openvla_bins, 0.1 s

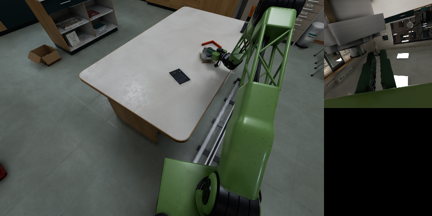R 366 -469 1094, -56 -59 58, -82 46 -33, 10. Base. Head 10 55. Camera 724, 0 -57 -82

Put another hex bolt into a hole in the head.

127 129 129 128 128 128 0 128 128 128 128 128
